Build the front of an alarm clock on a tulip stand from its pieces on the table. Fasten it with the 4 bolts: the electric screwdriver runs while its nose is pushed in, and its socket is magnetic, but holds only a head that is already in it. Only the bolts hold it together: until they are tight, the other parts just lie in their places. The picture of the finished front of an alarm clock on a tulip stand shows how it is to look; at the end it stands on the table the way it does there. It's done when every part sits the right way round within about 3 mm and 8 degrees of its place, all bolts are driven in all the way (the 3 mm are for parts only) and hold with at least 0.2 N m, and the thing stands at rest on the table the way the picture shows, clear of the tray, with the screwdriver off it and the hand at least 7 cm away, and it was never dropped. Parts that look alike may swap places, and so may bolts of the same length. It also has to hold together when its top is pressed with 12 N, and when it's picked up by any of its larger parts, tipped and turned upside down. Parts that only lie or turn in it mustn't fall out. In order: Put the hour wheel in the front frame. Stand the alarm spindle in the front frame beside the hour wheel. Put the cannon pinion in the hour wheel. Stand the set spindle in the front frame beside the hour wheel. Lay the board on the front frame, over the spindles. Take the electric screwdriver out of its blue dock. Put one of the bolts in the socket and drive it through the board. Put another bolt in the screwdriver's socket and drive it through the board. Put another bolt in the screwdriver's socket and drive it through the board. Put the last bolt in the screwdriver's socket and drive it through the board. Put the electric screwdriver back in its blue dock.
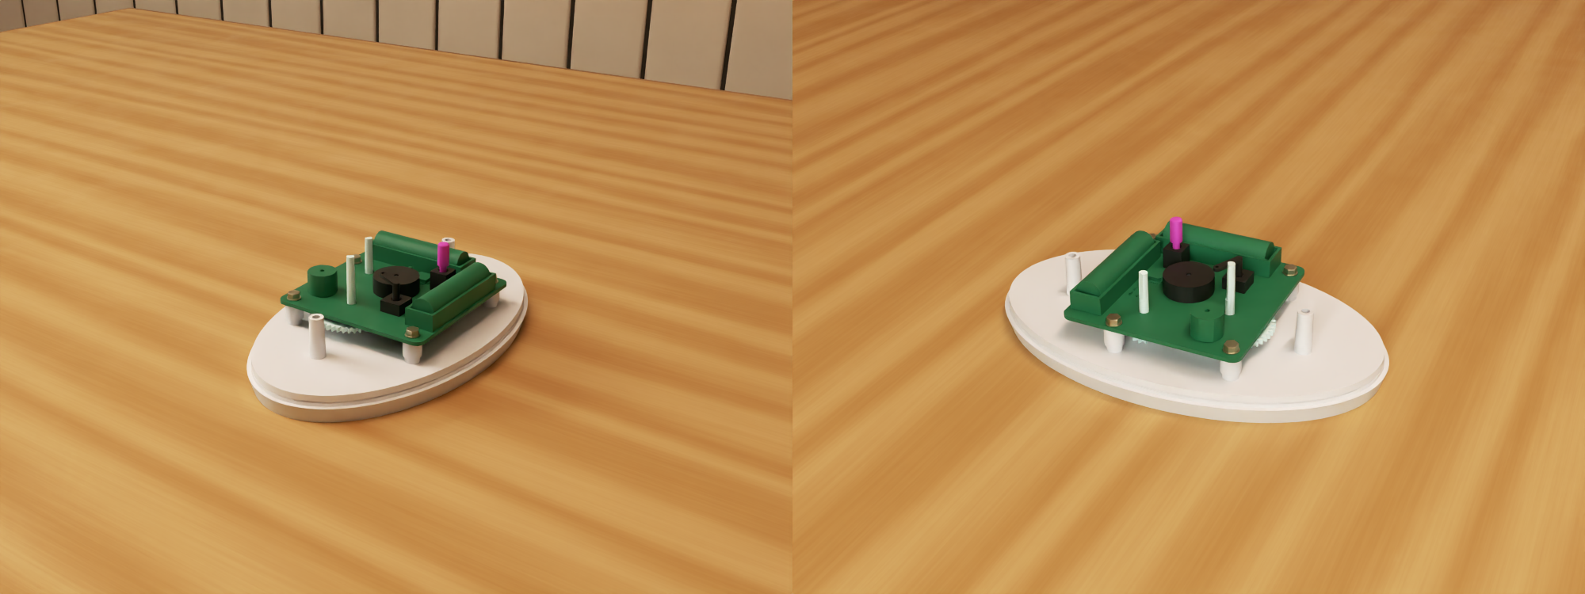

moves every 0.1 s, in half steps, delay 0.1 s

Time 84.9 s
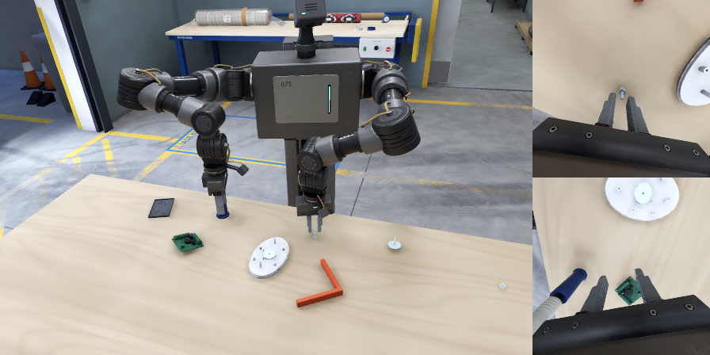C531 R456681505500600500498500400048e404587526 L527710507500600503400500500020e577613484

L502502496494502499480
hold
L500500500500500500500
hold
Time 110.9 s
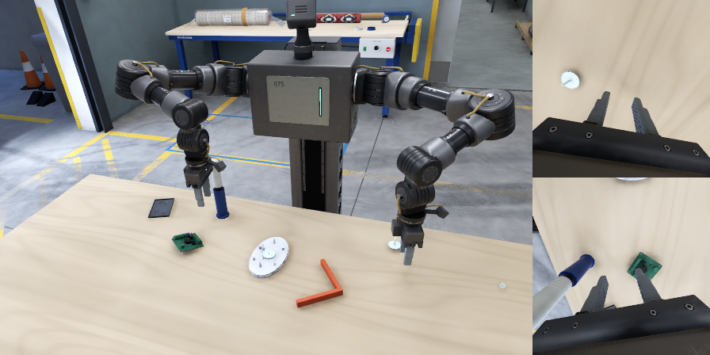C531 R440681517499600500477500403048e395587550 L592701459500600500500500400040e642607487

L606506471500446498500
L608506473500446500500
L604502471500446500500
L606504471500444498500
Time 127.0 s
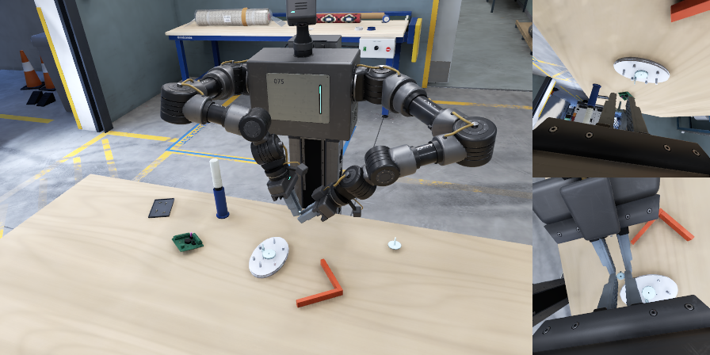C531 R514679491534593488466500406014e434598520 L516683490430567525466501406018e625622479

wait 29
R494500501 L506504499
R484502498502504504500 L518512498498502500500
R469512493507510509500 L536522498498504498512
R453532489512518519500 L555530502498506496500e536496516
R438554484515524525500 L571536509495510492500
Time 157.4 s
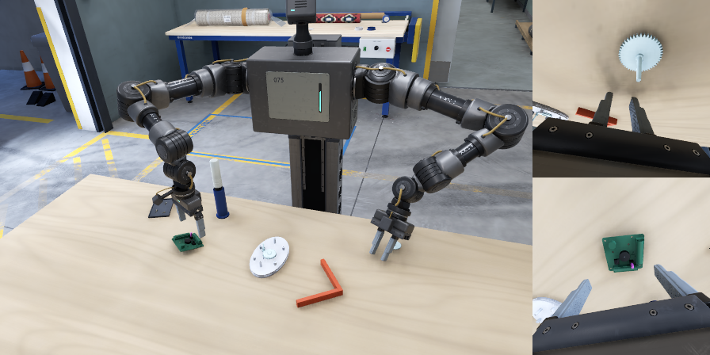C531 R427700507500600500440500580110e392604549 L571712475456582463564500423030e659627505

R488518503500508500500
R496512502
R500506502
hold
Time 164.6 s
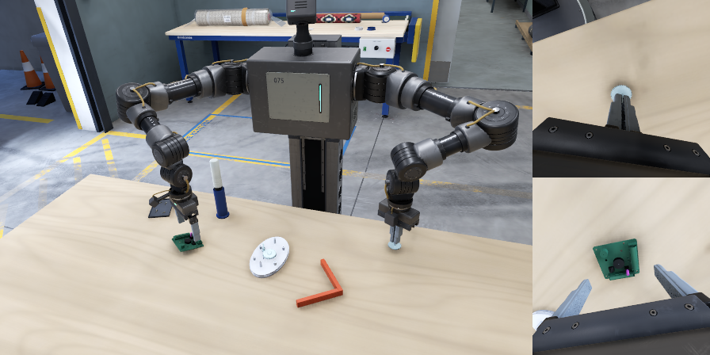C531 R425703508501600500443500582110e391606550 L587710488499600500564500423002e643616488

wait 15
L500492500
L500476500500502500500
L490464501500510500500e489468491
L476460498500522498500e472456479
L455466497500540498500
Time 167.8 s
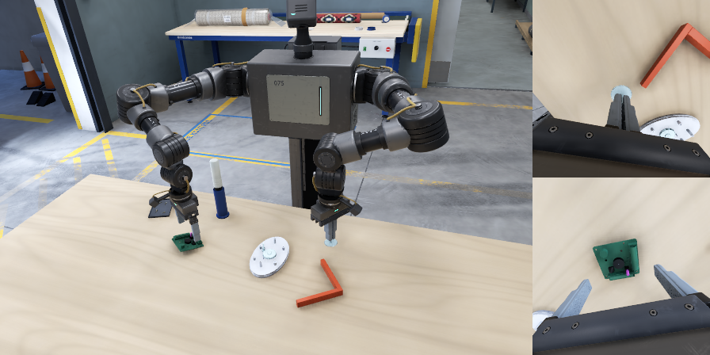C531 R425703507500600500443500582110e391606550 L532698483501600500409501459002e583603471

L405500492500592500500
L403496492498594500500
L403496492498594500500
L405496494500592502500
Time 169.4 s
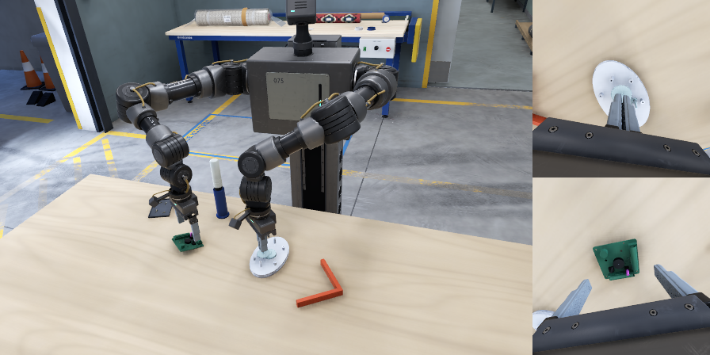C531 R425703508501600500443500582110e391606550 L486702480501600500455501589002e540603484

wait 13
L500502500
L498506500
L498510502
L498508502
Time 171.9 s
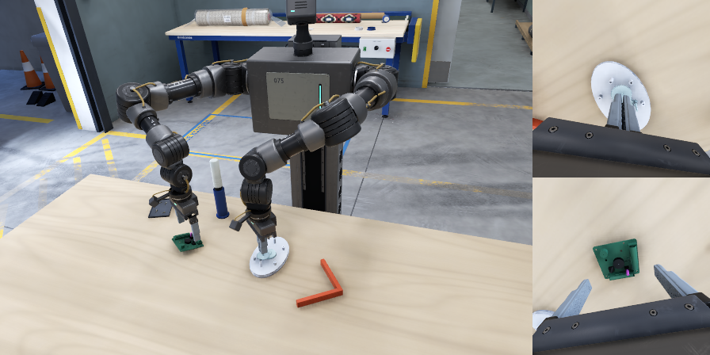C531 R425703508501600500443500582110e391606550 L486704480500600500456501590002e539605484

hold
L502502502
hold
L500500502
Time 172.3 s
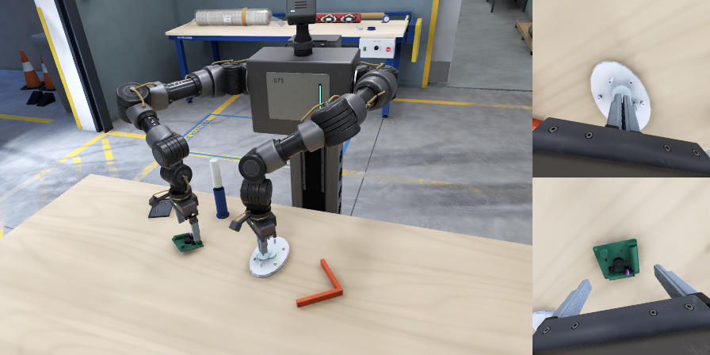C531 R425703508501600500443500582110e391606550 L486705480500600500456500590002e540605483

L498500500
hold
hold
L500498500
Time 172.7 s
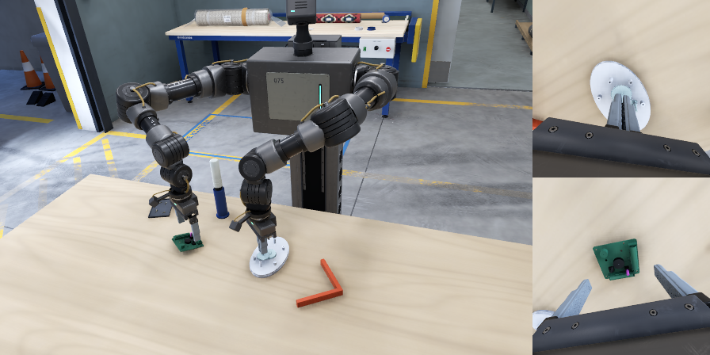C531 R425703508501600500443500582110e391606550 L486705480500600500456500590002e539605484

hold
hold
L500500500
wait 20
L500502500500502500500
L500504500500504500500
L500504500500504500500
L498504498
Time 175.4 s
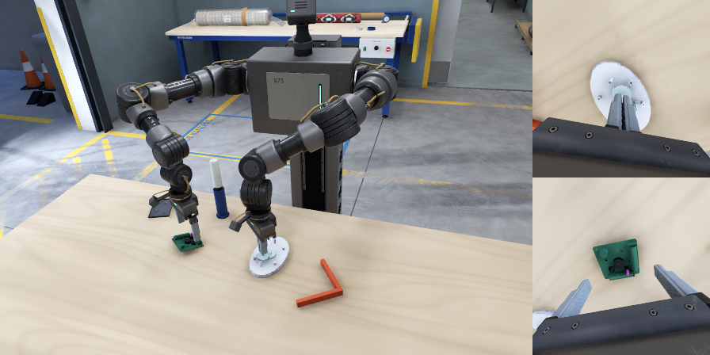C531 R425703508501600500443500582110e391606550 L486705480500600500457500591002e539605484

L498504498
hold
L500500500
hold
hold
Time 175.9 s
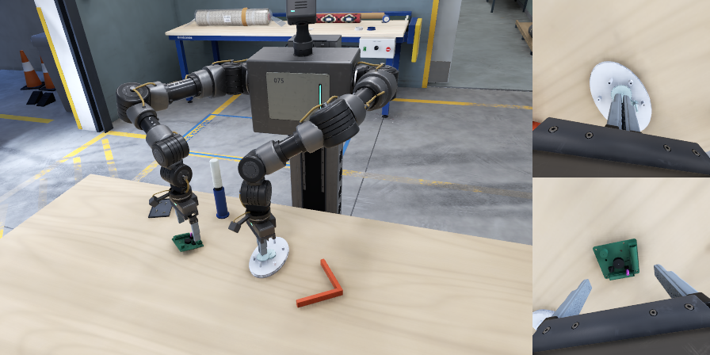C531 R425703508501600500443500582110e391606550 L486705480500600500458500591002e539605484

hold
hold
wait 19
L500500500498502500500
L500502500498504500500
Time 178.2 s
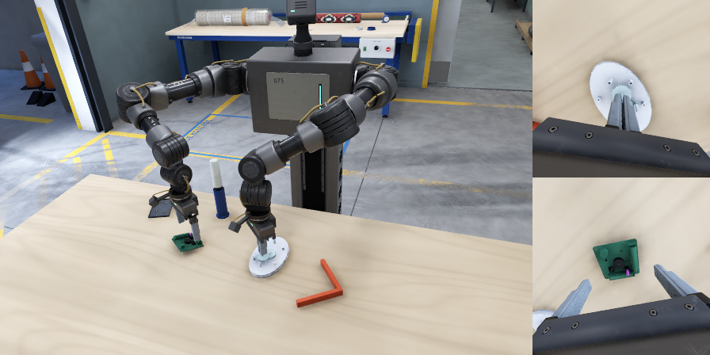C531 R425703508501600500443500582110e391606550 L486705480500600500458500591002e539605484

L500502498498506500500
L500502498500506500500
L500502498500502500500
L500502500500496500500
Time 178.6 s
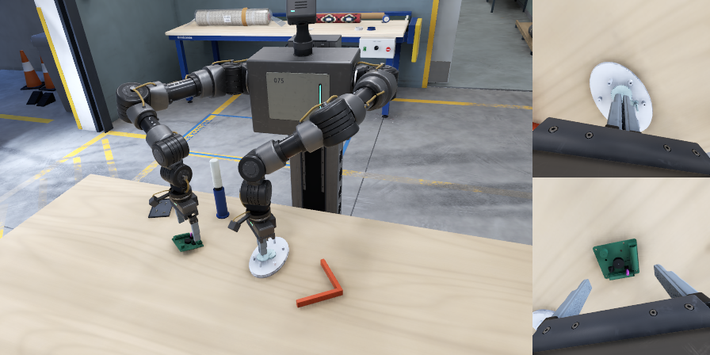C531 R425703508500600500443500582110e391606550 L486705480500600499462501592002e539605484

L498502500500492500500
L500502500500492500500
hold
L500502500500502502500
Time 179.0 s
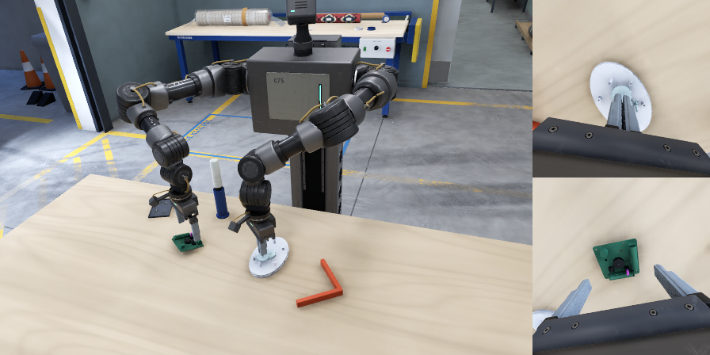C531 R425703508501600500443500582110e391606550 L486706480501600499457501590002e539606484

hold
hold
hold
hold
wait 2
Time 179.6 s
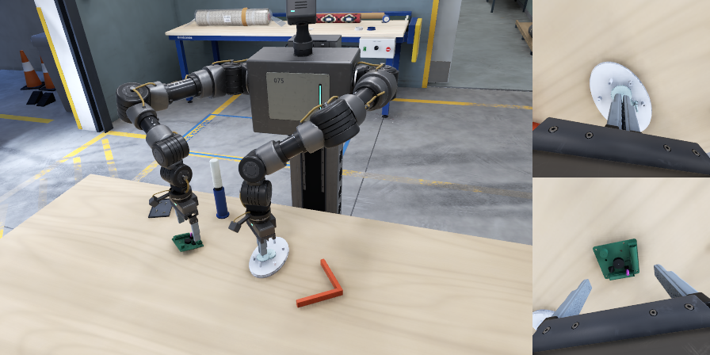C531 R425703508501600500443500582110e391606550 L486706480500600499458501591002e539605484

hold
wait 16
L500502500500494500500
L500502500500492500500
L500502500500498500500
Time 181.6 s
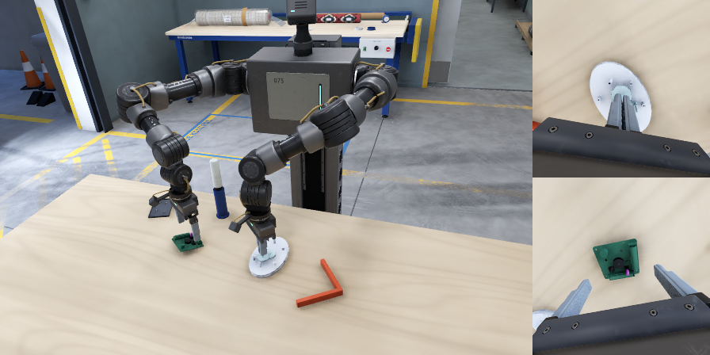C531 R425703508501600500443500582110e391606550 L486706480500600499456501590002e539606484

L500502500498506500500
L500502500498508500500
hold
L500502500500496500500
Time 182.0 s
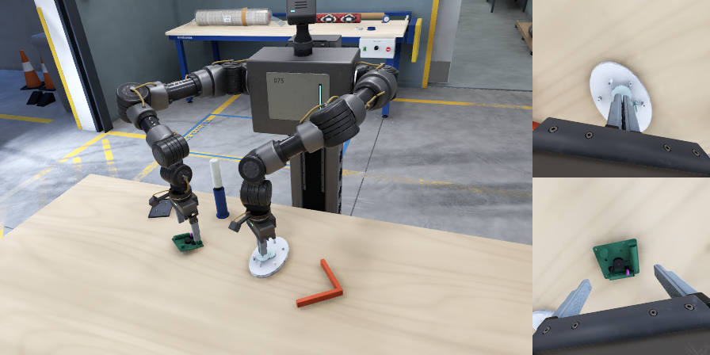C531 R425703508501600500443500582110e391606550 L486706480500600498459501591002e539605484

L500502500500488500500
L500502500500484500500
L500502500502488500500
L500502500500498500500
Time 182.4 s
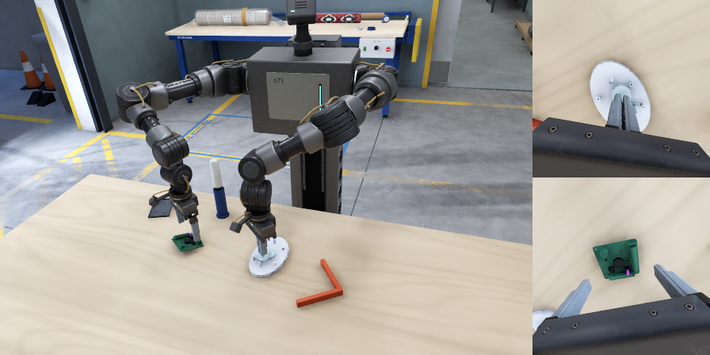C531 R425703508501600500443500582110e391606550 L486706480500600499451501587002e539606484

L500502500500506500500
hold
hold
hold
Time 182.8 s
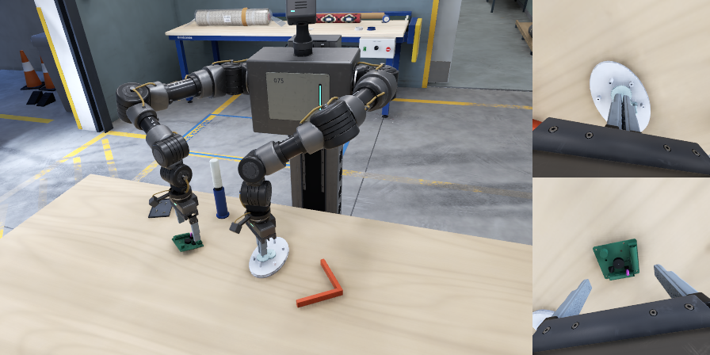C531 R425703508501600500443500582110e391606550 L486706480500600499453501588002e539606484

hold
hold
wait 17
L500502500500504500500
L500502500500506500500
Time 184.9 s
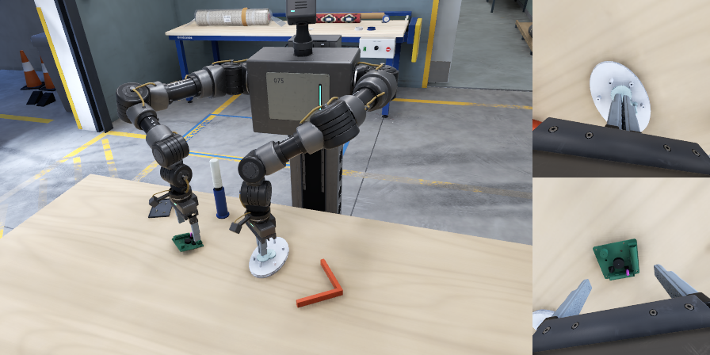C531 R425703508501600500443500582110e391606550 L486706480500600499454501589002e539606484

L500502500500510500500
L500502500500512500500
L500502500500510500500
hold
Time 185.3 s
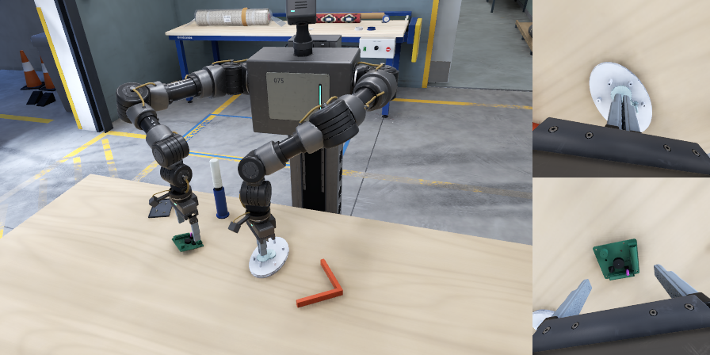C531 R425703508501600500443500582110e391606550 L486706480500600499460501592002e539606484

L502502500500500500521
L502502500500500500500
hold
L500500500
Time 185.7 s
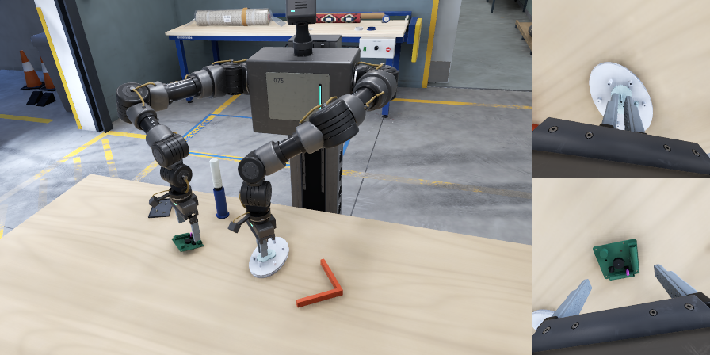C531 R425703508501600500443500582110e391606550 L486706480501600499461501592023e539606484

hold
hold
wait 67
L500500500500488500500
L500500500500474500500
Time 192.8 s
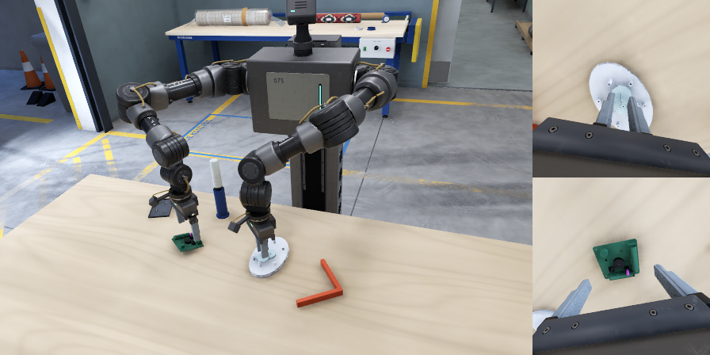C531 R425703508501600500443500582110e391606550 L486706480501600499460501592023e539606484

L500500500500458500500
L500500500500448500500
L500500502500440500500
L500500502500438500500
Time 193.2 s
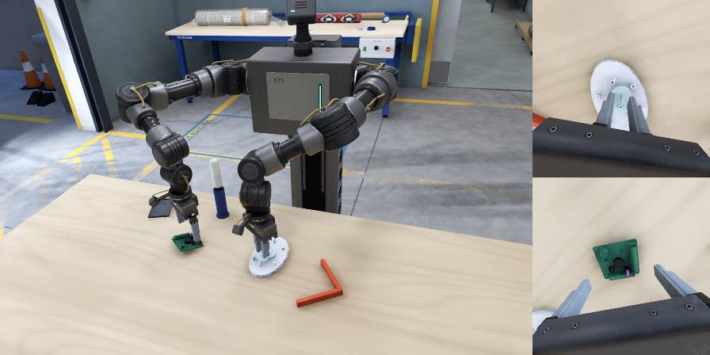C531 R425703508501600500443500582110e391606550 L486706480501600499434501575023e540609483

L500500500500436500500
L500500500500434500500
L500500500500436500500
L500498500500440500500
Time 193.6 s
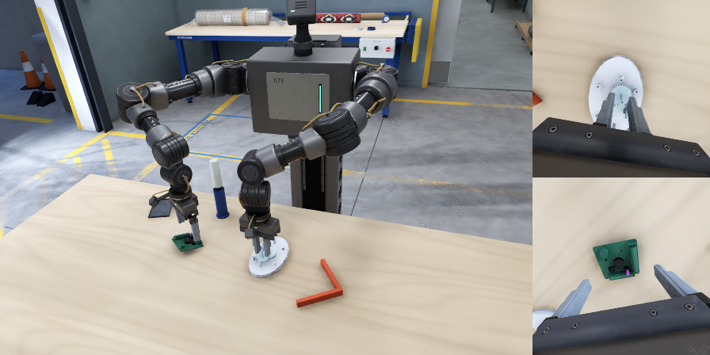C531 R425703508501600500443500582110e391606550 L485706480501600500407501537023e541613483

L500500500500446500500e498498500
L500500500500454500500
L500498500500466500500e496492502
L500500502500480500500
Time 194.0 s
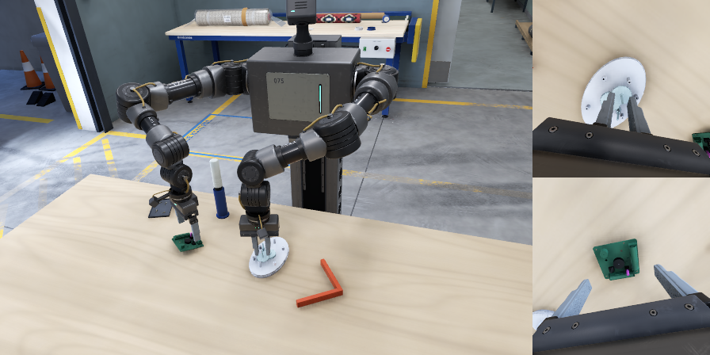C531 R425703508501600500443500582110e391606550 L485706480501600500400501501023e541613483

L500500500500492500500
hold
hold
hold
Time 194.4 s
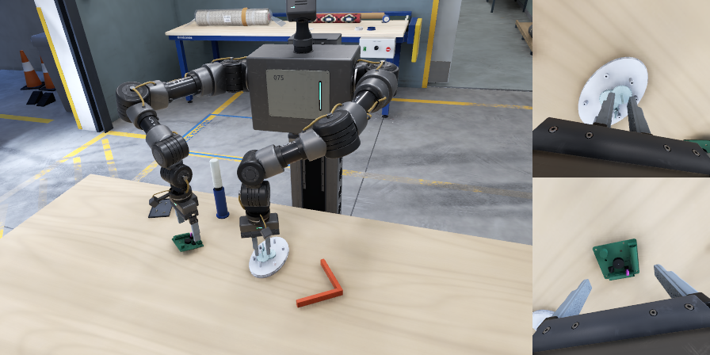C531 R425703508500600500443500582110e391605549 L485706480501600500400501494023e540612483

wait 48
L500500500500500500489
hold
hold
hold
L500498500500500500488
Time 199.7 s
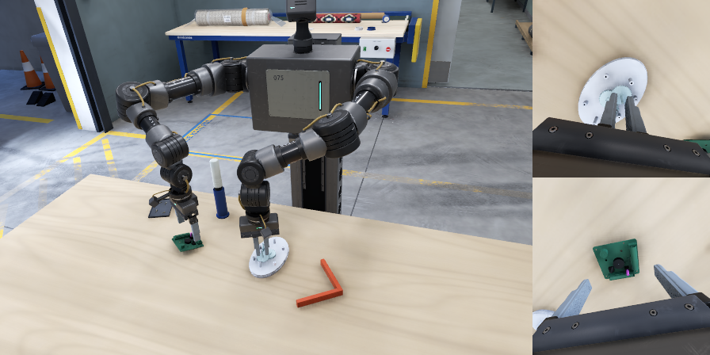C531 R425703508501600500443500582110e391605549 L485706479501600500400501495012e540612483

hold
hold
L500500500498504500500
L500500500498512500500
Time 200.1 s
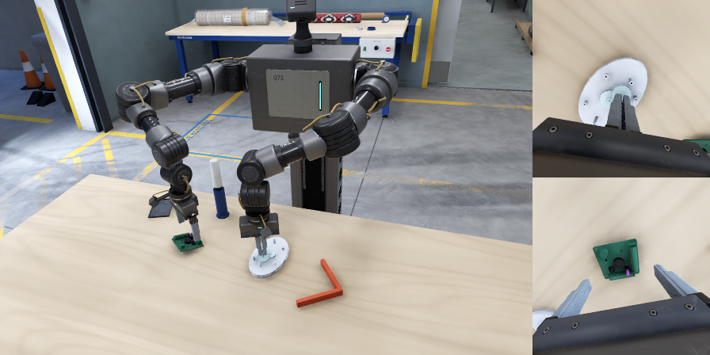C531 R425703508501600500443500582110e391605549 L485706480501600500400501495002e540612483

L500500500500516500500
L500500500500516500500
L500502500500516500500
L500502500500516500500
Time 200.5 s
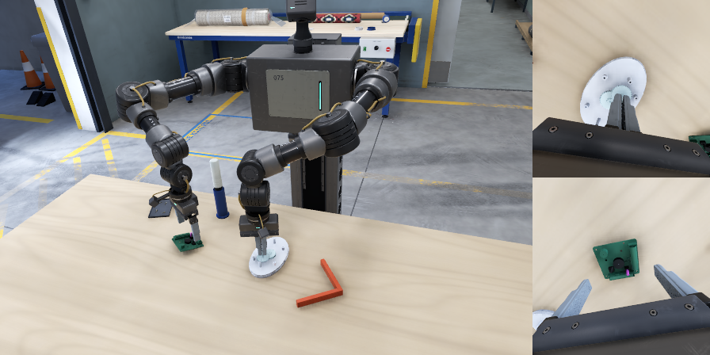C531 R425703508501600500443500582110e391605549 L485706480501600499400501506002e540612483

L500502500500512500500
hold
hold
hold
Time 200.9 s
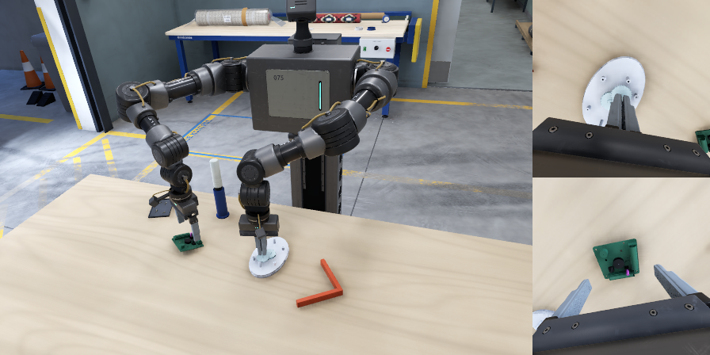C531 R425703508500600500443500582110e391605549 L485706480501600499401501512002e540611483

hold
hold
hold
hold
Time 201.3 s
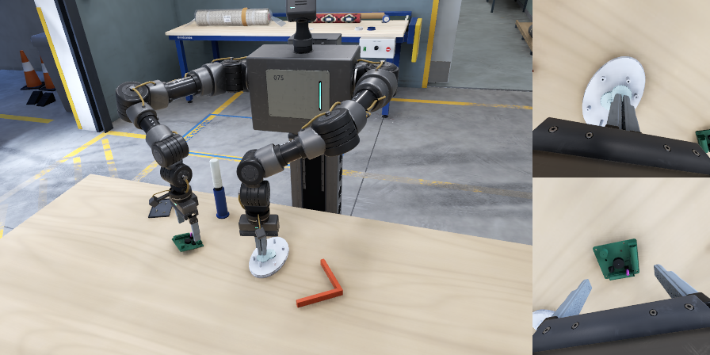C531 R425703508501600500443500582110e391605549 L485706480501600499401501512002e540611483

hold
hold
hold
hold
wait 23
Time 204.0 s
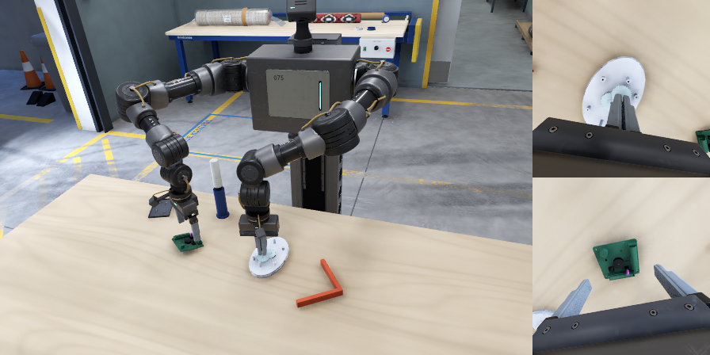C531 R425703508501600500443500582110e391605549 L485706480501600499401501512002e540611483

hold
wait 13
L500500500500506500500
L500500500500512500500
L500500500500516500500
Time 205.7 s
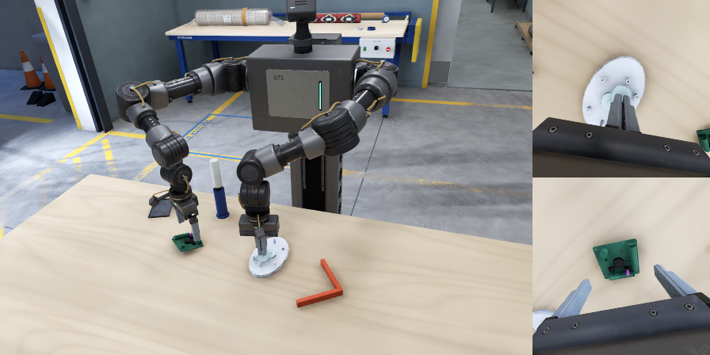C531 R425703508501600500443500582110e391605549 L485706480501600499401502516002e540611483

L500500500500516500500
L500500500500516500500
L502500500500518500500
L502500500500514500500
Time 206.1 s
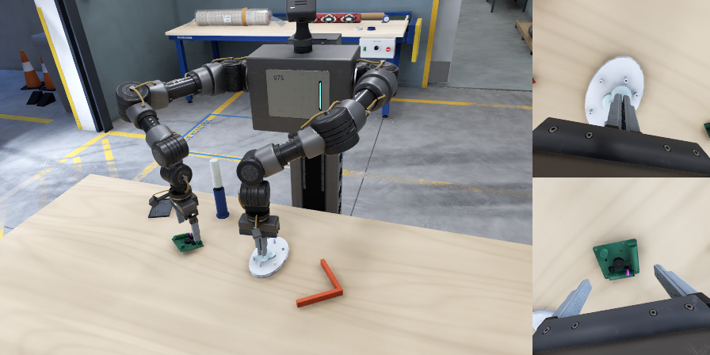C531 R425703508501600500443500582110e391605549 L485706480501600499404501528002e539610484

hold
hold
hold
hold
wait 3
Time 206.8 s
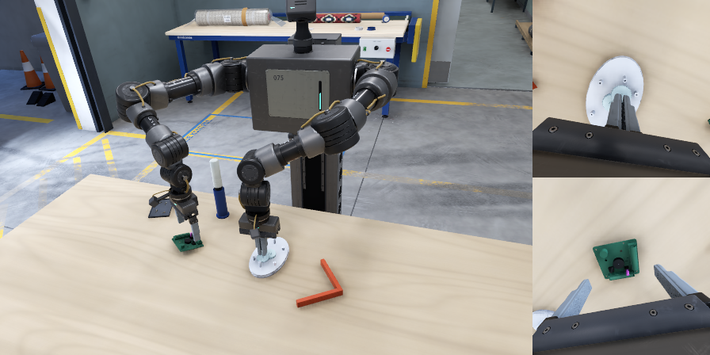C531 R425703508501600500443500582110e391605549 L485706480501600499405501531002e540610483

hold
hold
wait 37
L500500500500500500514
L500500500500500500511
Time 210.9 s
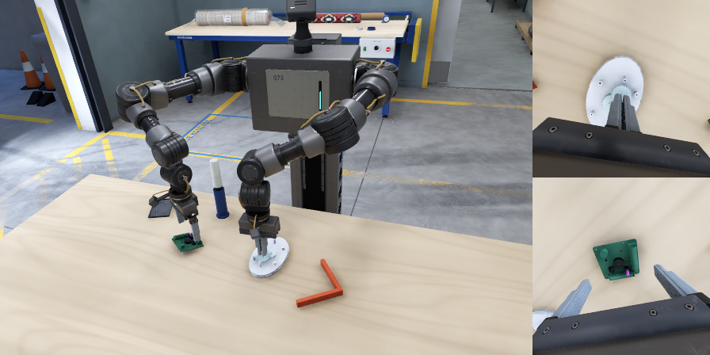C531 R425703508501600500443500582110e391605549 L485706480501600499405501531002e540610483

hold
hold
hold
L500500502500510500500
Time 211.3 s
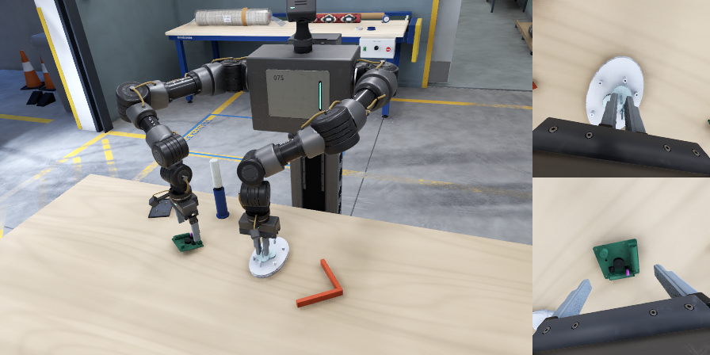C531 R425703508501600500443500582110e391605549 L485706479501600499405501531013e540610484

L500500500500526500500
L500500500500542500500
L500498500500554500500
L500498500502562502500
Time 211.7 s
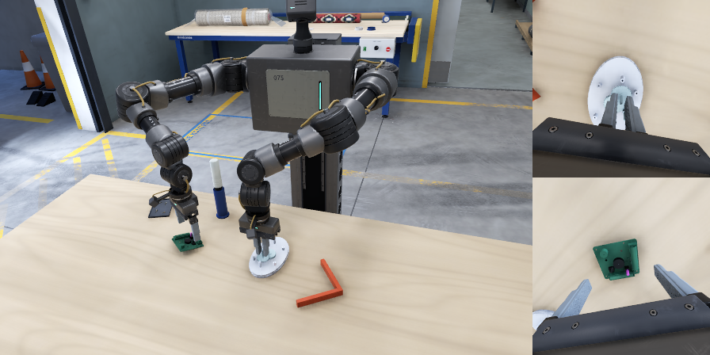C531 R425703508501600500443500582110e391605549 L485706480501600499413502550013e539608484

L500500500502564502500
L502500500500564500500
L502500500500564500500
L502500498500560500500
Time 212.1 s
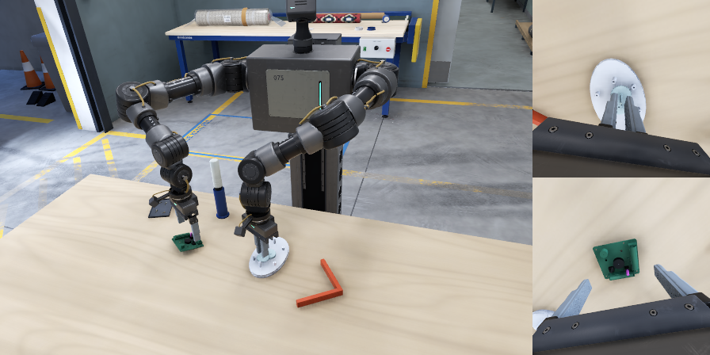C531 R425703508500600500443500582110e391605549 L486706480501600499445501583013e538605484

L500500500500552502500
L500498500500538500500
L500498500500522500486e502502500
L500500500500510500500
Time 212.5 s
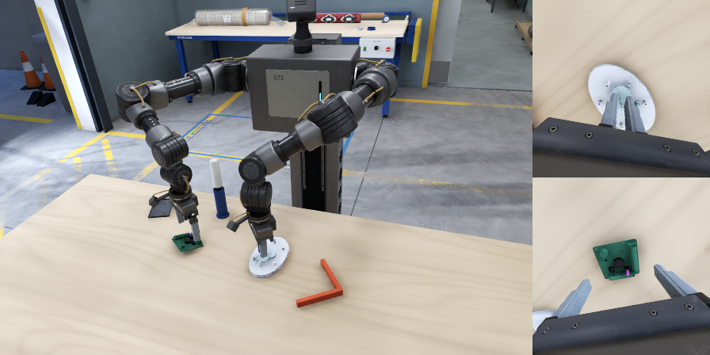C531 R425703508500600500443500582110e391605549 L486706479500600499475501597013e538603485

hold
hold
hold
L500500500500504500500
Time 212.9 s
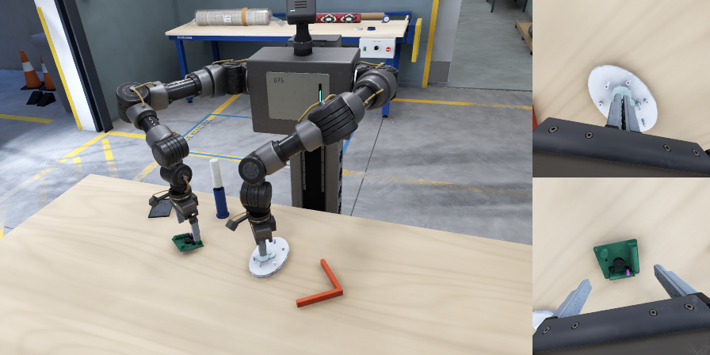C531 R425703508501600500443500582110e391606550 L486706479500600500477500597002e538604485

L500500500500510500500
L500498500500512500500
L500498500500512500500
L500500500500512500500
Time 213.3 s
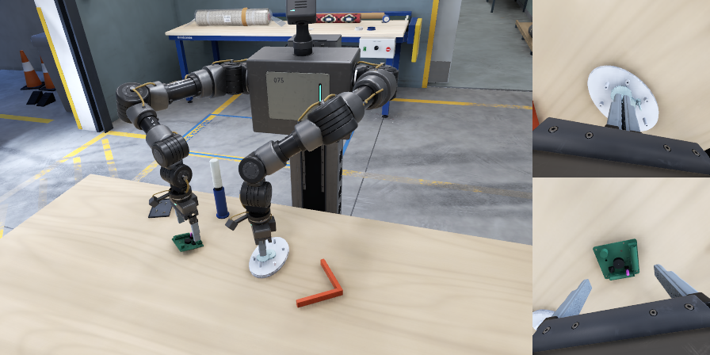C531 R425703508501600500443500582110e391606550 L486706479500600500484500599002e538603485

L500500500500510500500
L500500500500508500500
hold
hold
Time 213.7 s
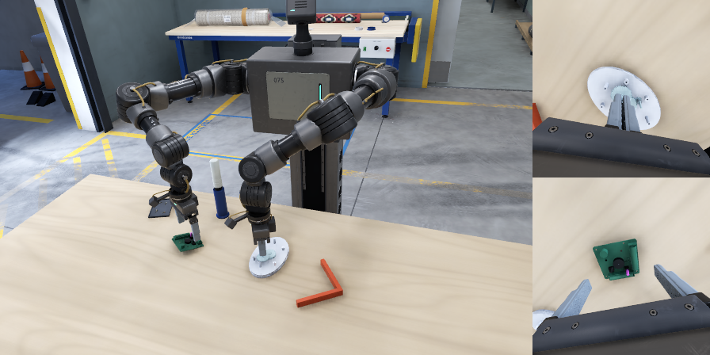C531 R425703508501600500443500582110e391606550 L486706479500600500490500600002e537603485

hold
hold
hold
hold
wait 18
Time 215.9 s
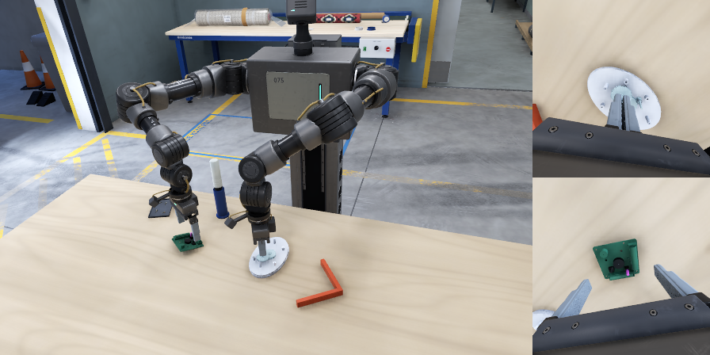C531 R425703508501600500443500582110e391606550 L486706479500600500490500600002e537603485

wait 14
L500500500500504500500
L500502500500510500500
L500502498500512500500
L500502498500512500500e504506498
